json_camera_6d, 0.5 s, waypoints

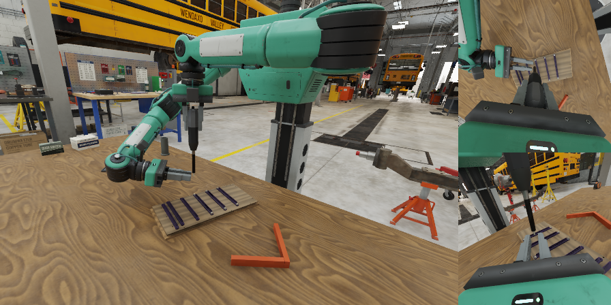R -137 77 671, 97 15 20, 14 33 -93, 16. L -109 -79 621, -5 94 33, 99 -1 16, 30. Base. Camera 1155, 4 -94 -33
{"right": {"position": [-0.137, 0.077, 0.671], "rotation": [0.203, -0.931, -0.302, 0.140, 0.333, -0.933], "gripper": 0.016}, "left": {"position": [-0.109, -0.079, 0.621], "rotation": [-0.152, -0.330, 0.932, 0.987, -0.007, 0.159], "gripper": 0.030}, "base": [0.000, 0.000, 0.000]}

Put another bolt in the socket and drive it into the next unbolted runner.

{"right": {"position": [-0.161, 0.113, 0.647], "rotation": [0.557, -0.807, -0.197, 0.141, 0.326, -0.935], "gripper": 0.011}, "left": {"position": [-0.097, -0.041, 0.580], "rotation": [-0.339, -0.315, 0.887, 0.940, -0.069, 0.335], "gripper": 0.020}, "base": [0.000, 0.000, 0.000]}
